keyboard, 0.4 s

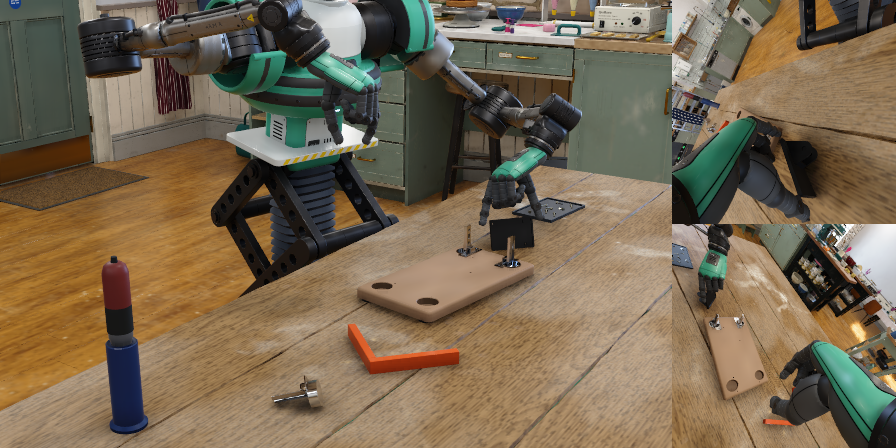R 22 307 1393, 1 100 1, 100 -1 -9, 15, tips 15 26 124, 15 69 126, 6 43 74, -10 40 66, -22 39 59. L 333 534 1678, 6 98 -20, 97 -1 24, 72, tips 15 13 123, 15 -106 123, 6 -44 74, -10 -40 66, -21 -39 60. Base. Camera 594, 0 31 95, 100 1 0

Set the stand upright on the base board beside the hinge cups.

L> a1 f4 x3 thumb 0 -1 0 index 0 1 1
